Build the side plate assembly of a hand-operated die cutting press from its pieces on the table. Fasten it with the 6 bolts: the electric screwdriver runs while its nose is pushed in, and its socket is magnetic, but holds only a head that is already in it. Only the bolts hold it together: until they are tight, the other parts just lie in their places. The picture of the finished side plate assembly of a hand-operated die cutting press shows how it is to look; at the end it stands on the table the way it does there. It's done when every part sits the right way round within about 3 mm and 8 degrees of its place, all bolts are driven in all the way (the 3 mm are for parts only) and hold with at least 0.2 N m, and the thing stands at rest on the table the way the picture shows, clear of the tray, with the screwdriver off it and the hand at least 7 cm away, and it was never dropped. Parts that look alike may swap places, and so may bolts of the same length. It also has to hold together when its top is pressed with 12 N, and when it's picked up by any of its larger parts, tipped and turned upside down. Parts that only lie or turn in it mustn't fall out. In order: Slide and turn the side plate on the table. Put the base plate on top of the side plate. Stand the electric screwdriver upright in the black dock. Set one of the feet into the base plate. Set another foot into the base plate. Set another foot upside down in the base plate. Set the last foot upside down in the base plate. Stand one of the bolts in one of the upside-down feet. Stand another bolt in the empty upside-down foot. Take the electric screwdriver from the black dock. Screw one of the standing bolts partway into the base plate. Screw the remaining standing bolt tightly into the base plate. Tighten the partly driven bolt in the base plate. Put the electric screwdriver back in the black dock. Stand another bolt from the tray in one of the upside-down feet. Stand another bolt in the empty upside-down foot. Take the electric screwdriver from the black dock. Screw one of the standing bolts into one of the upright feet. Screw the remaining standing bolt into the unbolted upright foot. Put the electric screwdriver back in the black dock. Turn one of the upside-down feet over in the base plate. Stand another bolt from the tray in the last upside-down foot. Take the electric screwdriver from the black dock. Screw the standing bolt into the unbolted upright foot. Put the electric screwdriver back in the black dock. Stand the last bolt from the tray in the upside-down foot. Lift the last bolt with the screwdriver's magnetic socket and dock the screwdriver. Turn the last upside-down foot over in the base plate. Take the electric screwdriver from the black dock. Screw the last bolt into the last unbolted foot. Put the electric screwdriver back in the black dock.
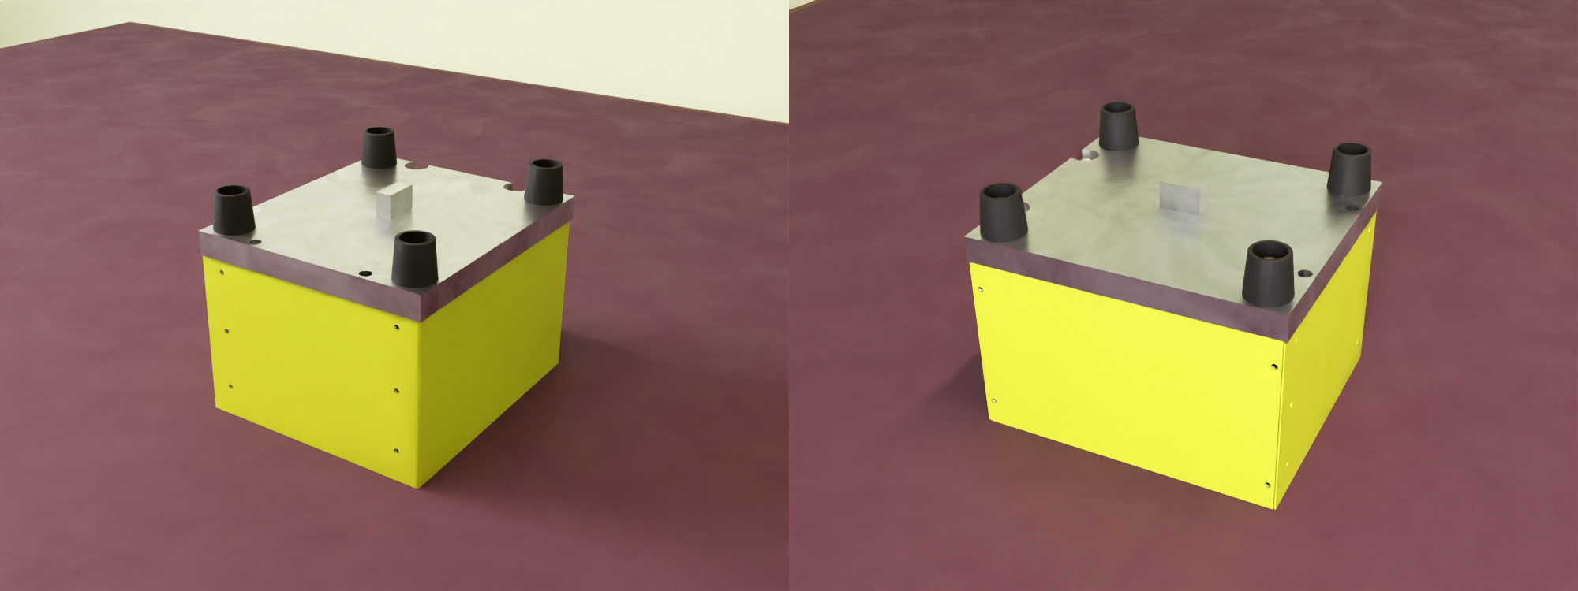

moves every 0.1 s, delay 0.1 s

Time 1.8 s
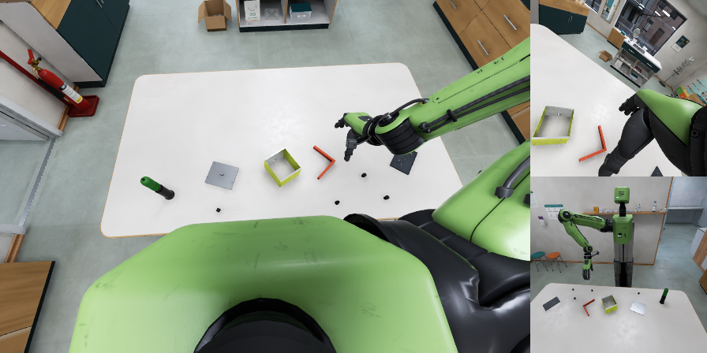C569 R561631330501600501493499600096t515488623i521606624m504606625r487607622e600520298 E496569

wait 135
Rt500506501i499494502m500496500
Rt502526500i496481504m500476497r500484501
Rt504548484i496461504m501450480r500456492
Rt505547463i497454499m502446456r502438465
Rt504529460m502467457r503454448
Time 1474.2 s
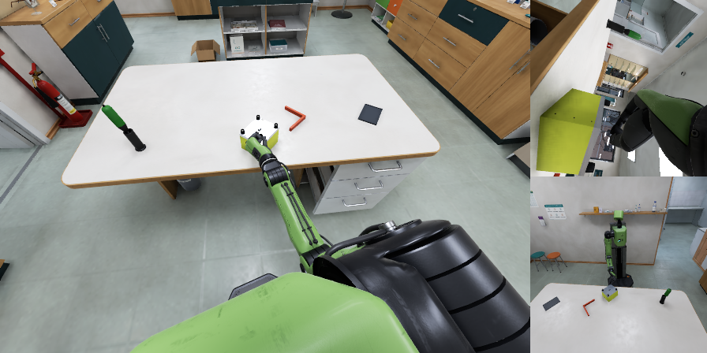C556 R496640391524517596407476527004t516534624i516561625m507545563r490543556e536636271 E478556

R499504499506500485500
R500503499505500488500
R500502499503500491500i501492498
R500500499502500495500
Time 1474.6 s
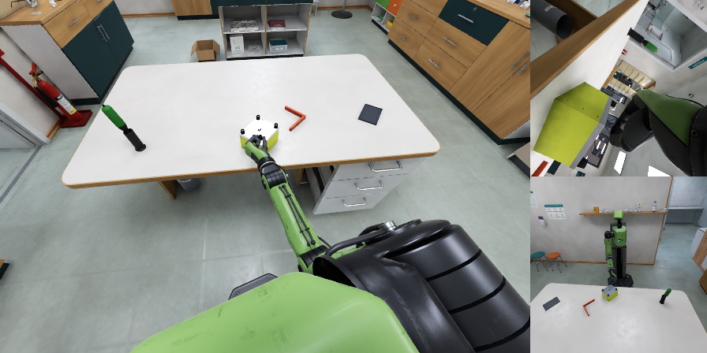C556 R495641391526502597403495526004t516534624i516561625m507545563r490543556e535636270 E478556

hold
R500500500
hold
hold
Rt501508498
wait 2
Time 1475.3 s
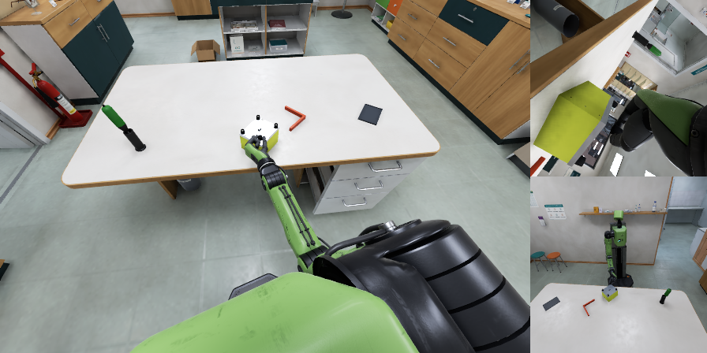C556 R495641390526500597403499526004t516534624i516562625m507545563r490543556e535636270 E478556

hold
Ri501491497
hold
hold
hold
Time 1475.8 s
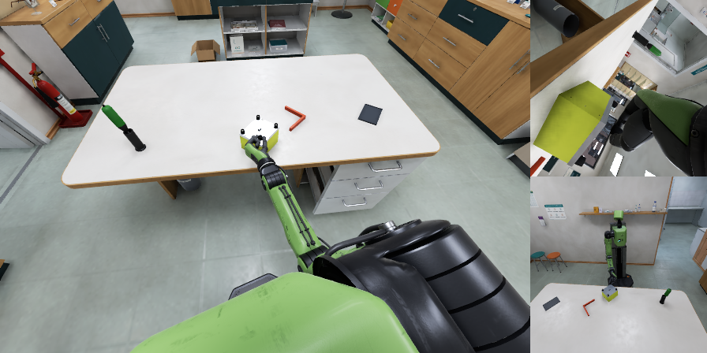C556 R495641390526500597403499526004t516534624i515561625m507545563r490543556e535636270 E478556

Ri501492498
hold
hold
hold
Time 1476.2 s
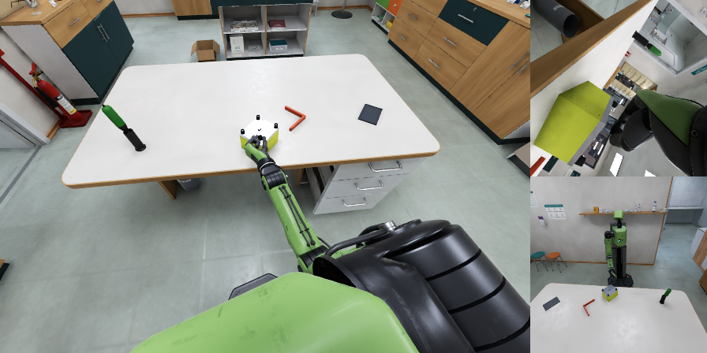C556 R495641390526500597403499526004t516534624i515561625m507545563r490543556e535636270 E478556

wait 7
R500501500
R500504500500500499500
R500507500i501491497
R500509501
R500509501t500509497
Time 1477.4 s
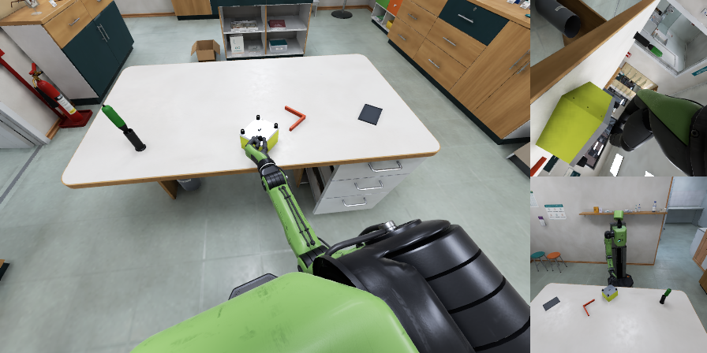C556 R496643390526499597403500526004t516534624i515561625m507545563r490543556e534636270 E478556

R500507501
R500504500
R500502499
hold
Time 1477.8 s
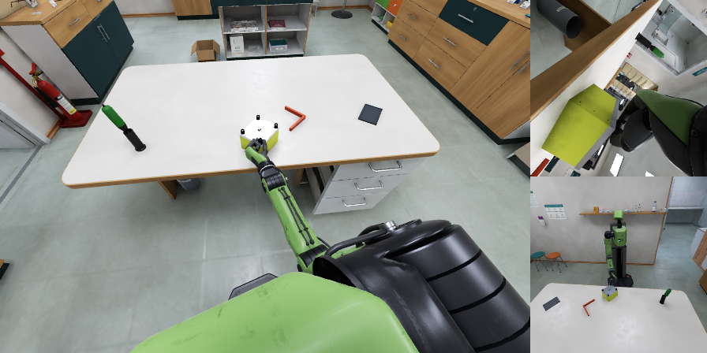C556 R496646391526499597403500526004t516534624i515561625m507545563r490543556e534636270 E478556

hold
R500500500
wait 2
Rt501506498i501493498
Rt500502500i500498500
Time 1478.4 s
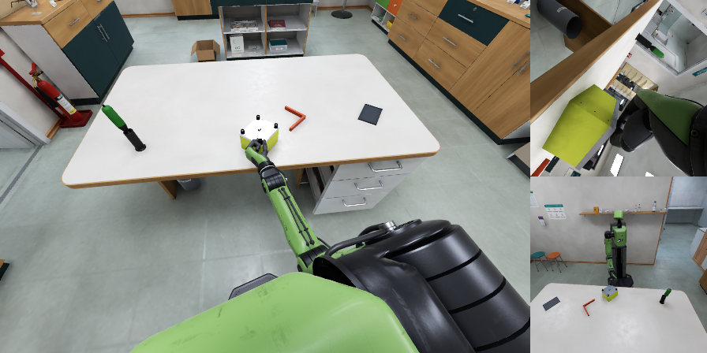C556 R496646391526499597403500526004t515534624i515561625m507545563r490543556e534636270 E478556

Rt500499500i500501500
Rt500498500i500502500
Rt500497500i500503500
Rt500496500i500504500
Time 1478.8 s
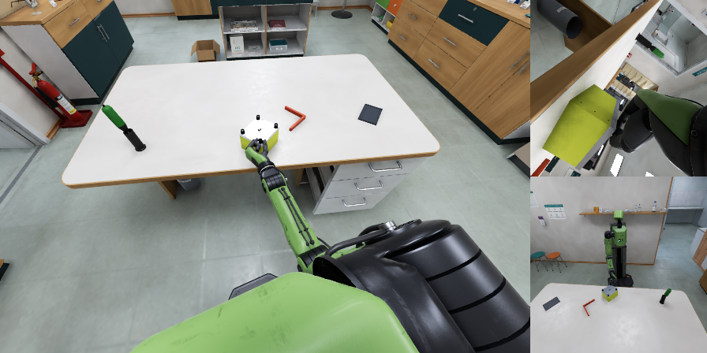C556 R496646391526499597403500526007t515532624i515563625m507545563r490543556e534636270 E478556

Rt500493500i500505500m500498503r500498504
Rm500499507r500497506
Rm500499509r500498507
Rr500500506
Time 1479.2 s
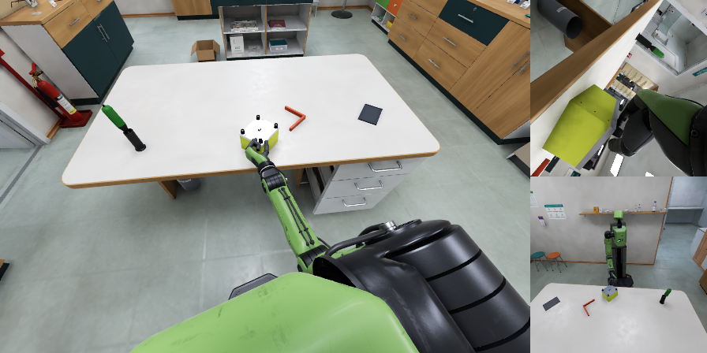C556 R496646391526499597403500526016t515525624i515568625m507543568r490540561e534636270 E478556

Rm500500504r500500504
R500498500
R500495500
R500491500m499501501
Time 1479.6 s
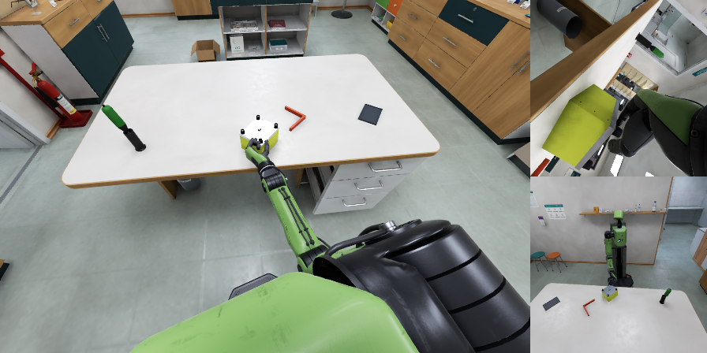C556 R496645391526499597403500526017t515525624i515569625m507543573r490540566e534636270 E478556

R500488499
R499484496m500500501
R499480493
R498478490
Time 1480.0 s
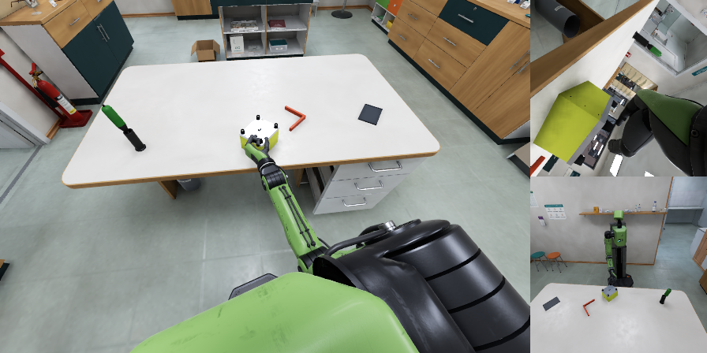C556 R495640389526500597403500526017t515524624i515569625m506543574r490540566e535636269 E478556

R497478487
R496483489
R497489494500500500500
R499495498
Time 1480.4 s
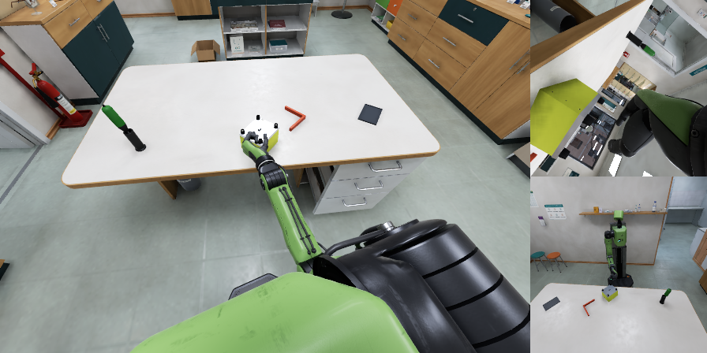C556 R494632385525500597403500525017t515524624i515569625m506543574r490540566e534637266 E478556

hold
hold
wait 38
Rt500497501i500504501m500500502
Rt500488502i500513502m499501516
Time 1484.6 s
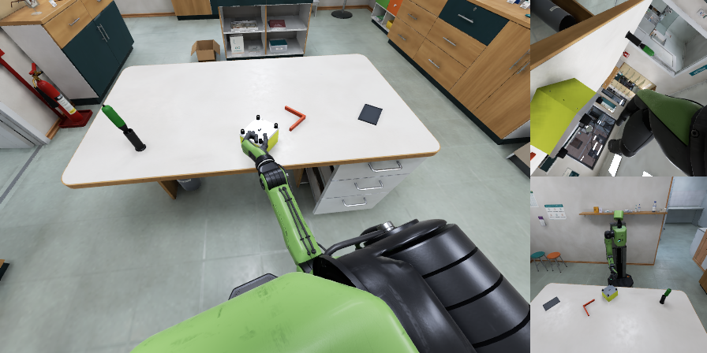C556 R494631385525500597403500525017t515524624i515569625m506543574r490540566e533637265 E478556

Rt500475501i504527501m498519539
Rt500472499i507530498m497550546
Rt500476497m501559531
Rt500486497i505510497m502538510
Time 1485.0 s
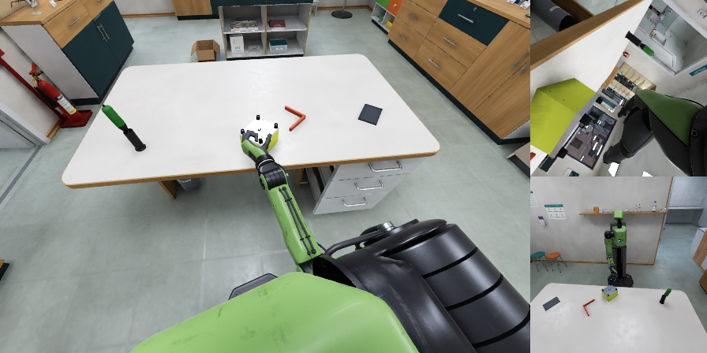C556 R494631385525500597403500525063t515501626i519596627m504562615r490540566e533637265 E478556

Rm502519500
hold
Rm500505500
hold
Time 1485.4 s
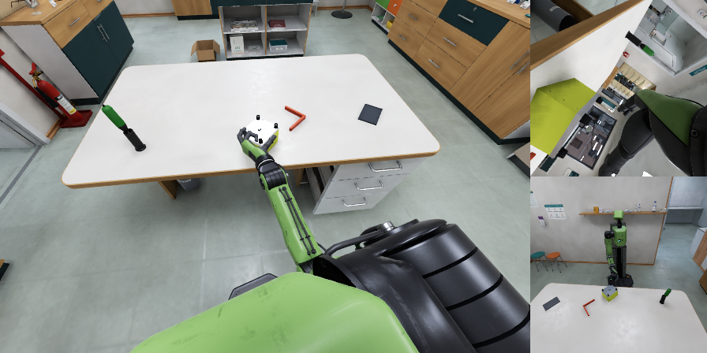C556 R494631385525500597403500525096t515488623i524602626m506605625r490540566e533637265 E478556

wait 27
Rt500502501i500501500m500498500
R498500502499500501500t500510502i500493500m500490500
R496501505497500502500t500511502i500491500m500488500
R492501510493500504500t500513501i500491499m500488500
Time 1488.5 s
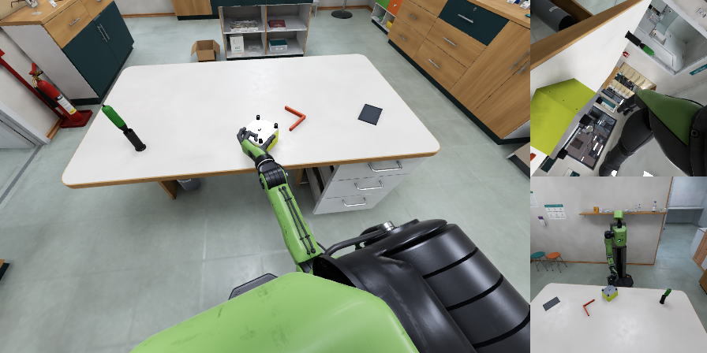C556 R494631385525501597403499525091t515493624i523597626m506600625r490540566e533637266 E478556

R490501516490500507500i500498499m500495500
R487501519488501509500i500497500m500495500
R485502519486501509500t500494499m500498500
R483500519485501509500t500505500i500492500m500492499r500500499
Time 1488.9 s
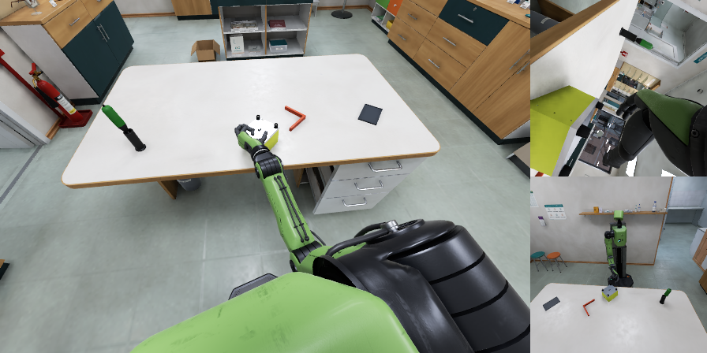C556 R489632392525518595404493526072t515503625i523591625m506591625r490540566e529635273 E478556

R482498519485502510500t501517501i500489500m500489499r500500497
R482497517485502510500t501529499i499485500m500485498
R483496515485502510500t500495499i500506500m500505501r500500499
R483493513485503509500t499487499r500500503
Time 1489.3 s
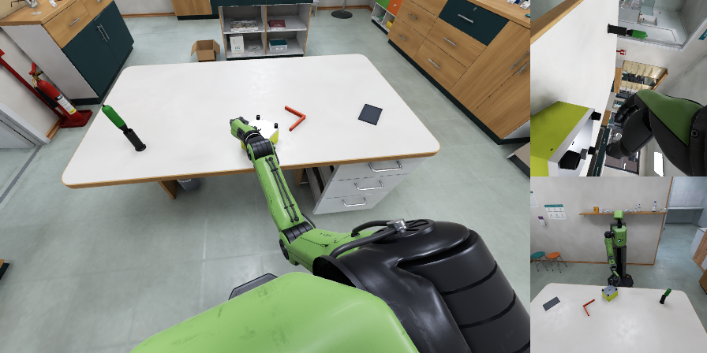C556 R482633400523542588406486531041t516522625i523577626m506578624r490540563e523631284 E478556

R483491512486503509500
R483490510486503509500
R483489508485504509500
R483487507485504508500
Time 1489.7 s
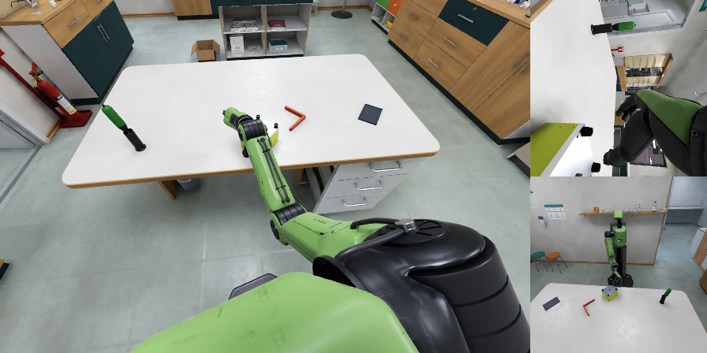C556 R475630404520562576410481540069t515505625i523589625m506589626r490540566e517624295 E478556

R483485506485504508500
R484482503485505508500
R485480501485505508500
R485478500485506507500
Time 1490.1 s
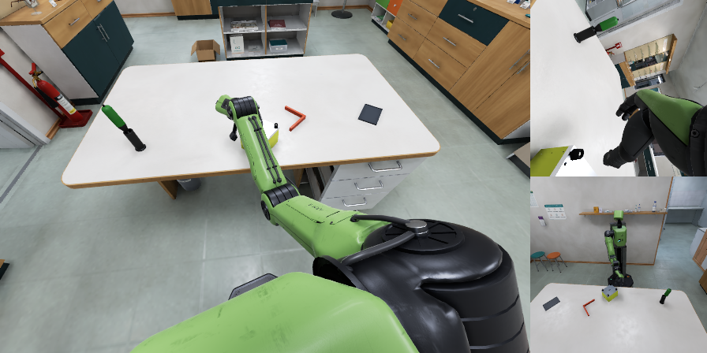C556 R468624406516580558416480550070t515505625i523589625m506589626r490540566e511615305 E478556

R485478499485506506500
R486476497485506506500
R487473496485507506500
R488471494485508505500
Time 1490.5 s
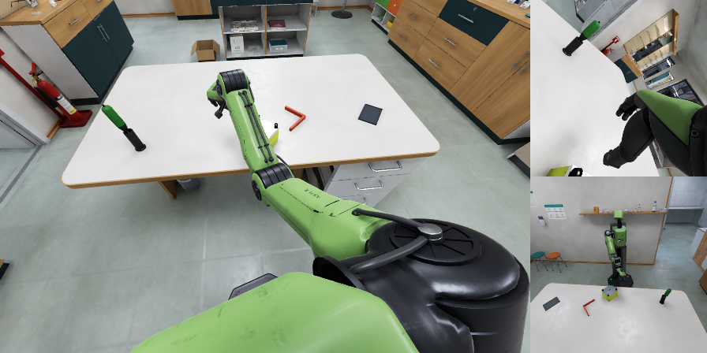C556 R462615404513592538423485562070t515505625i523589625m506589626r490540566e506604313 E478556

R489470491485508504500
R490469489485508504500
R491468488485509503500
R493468488486509502500
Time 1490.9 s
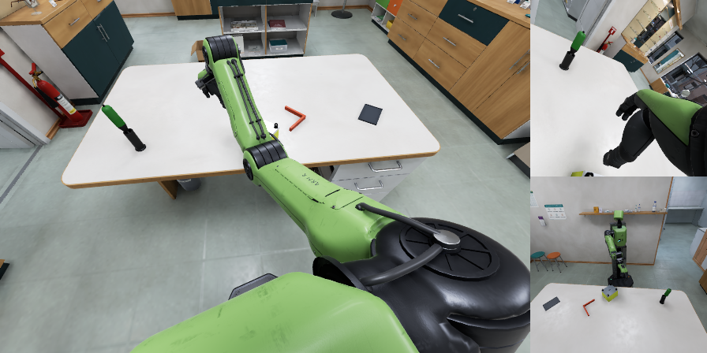C556 R458602400510598515431496573070t515505625i523589625m506589626r490540566e501591319 E478556

R495468489488509502500
R497474490490507501500
R498482492493505500500
R498491495
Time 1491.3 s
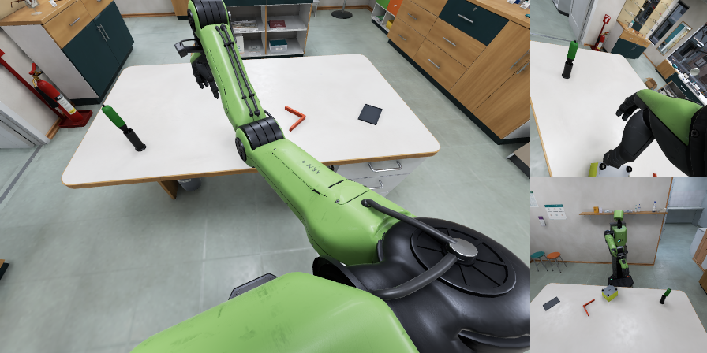C556 R456590394508600497440507580070t515505625i523589625m506589626r490540566e498579324 E478556

R499496498499501500500
hold
hold
hold
R499501500 B503500503
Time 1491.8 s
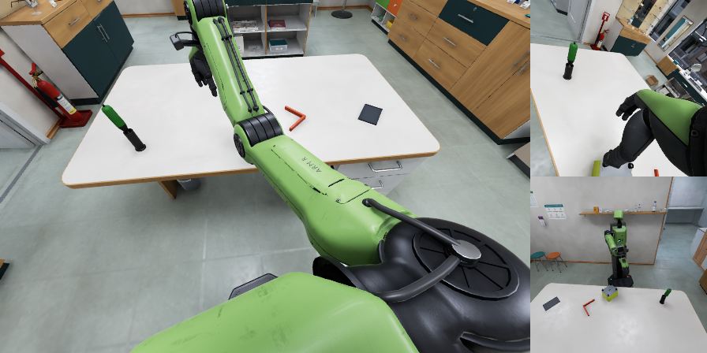C556 R455589394508600495442509581070t515505625i523589625m506589626r490540566e497576324 E478556

R494500499500499500500 B513500512
R484501497500497500500 B525501524
R474502497500495500500 B537501535
R471503496499495500500 B547502543
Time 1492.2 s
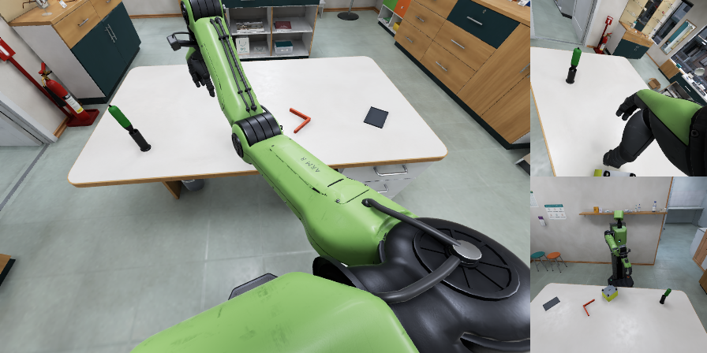C556 R452588393507600496440508580070t515505625i523589625m506589626r490540566e495576325 E478556

R474500494499496500500 B556502551
R478500493500496500500 B562503557
R482500494500496500500 B565503560
R485501496 B565504561
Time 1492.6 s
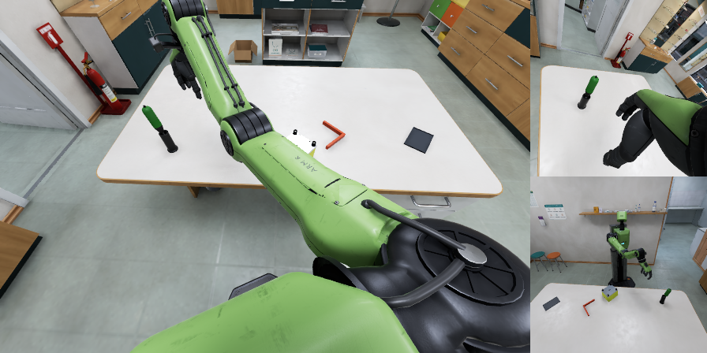C556 R442588390508600495435509575070t515505625i523589625m506589626r490540566e491572322 E478556

R492500497500499500500 B563504559
R498499498 B558503554
R507499501501501500500 B551502546
R515499503501503501500 B542502539
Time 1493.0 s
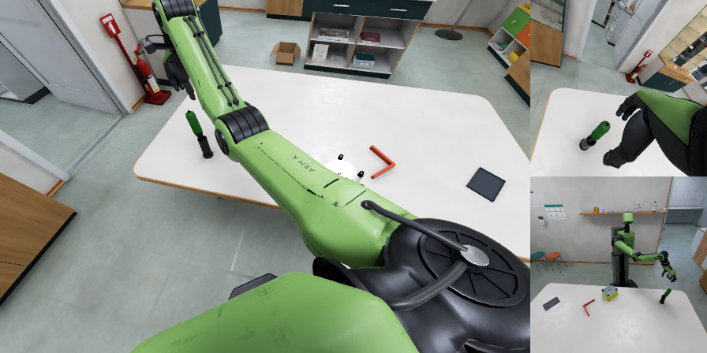C557 R439589388508600495433509573070t515505625i523589625m506589626r490540566e490570320 E478556

R519499504500504501500 B531501530
R522499504500504500500 B519501517
R529497506501505499500
R530498505501505500500
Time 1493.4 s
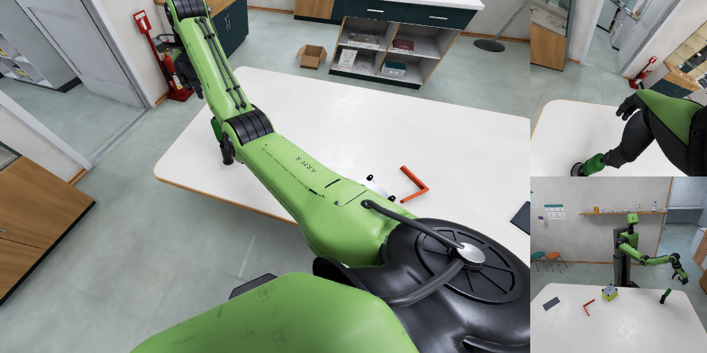C557 R446589391508600495437509577070t515505625i523589625m506589626r490540566e494573321 E478556

R523499504501504500500
R511500503500502500500
R503501503
hold
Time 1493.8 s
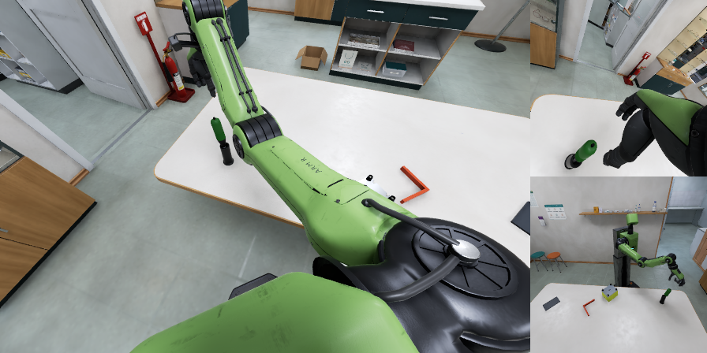C556 R454589393507600496441508580070t515505625i523589625m506589626r490540566e496577324 E478556

hold
R501499500500500500500
R502500501
R501500501
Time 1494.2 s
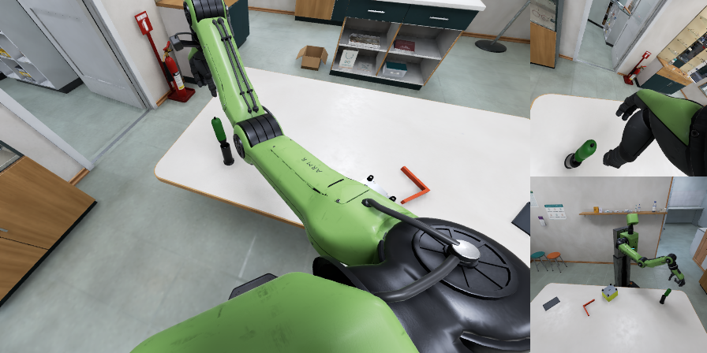C556 R455589394508600495441508581070t515505625i523589625m506589626r490540566e497576324 E478556

R499501500
R498508499499500500500
R498518499498500499500
R498530498497499499500
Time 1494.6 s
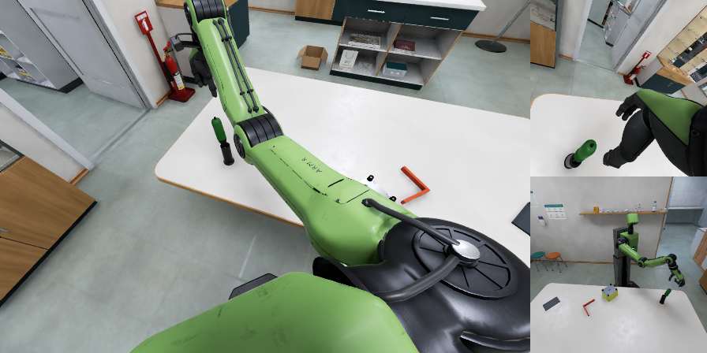C556 R455590394508600495442509581070t515505625i523589625m506589626r490540566e497577324 E478556

R497537497497499499500
R498536496497499499500
R499528496497499499500
R499516497
